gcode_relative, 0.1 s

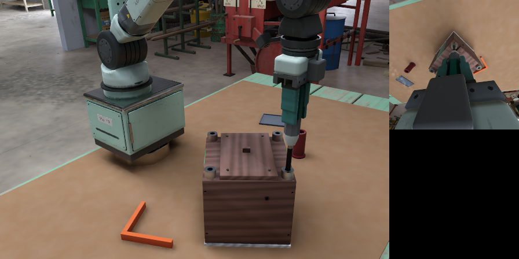R 600 -86 336, 0 0 -100, -1 -100 0, 29. Camera 890 -694 634, -61 66 -45, 75 66 -4

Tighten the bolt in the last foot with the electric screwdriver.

G91 G1 X0.0 Y0.0 Z0.0 A0.0 B0.0 C0.0 S0.1
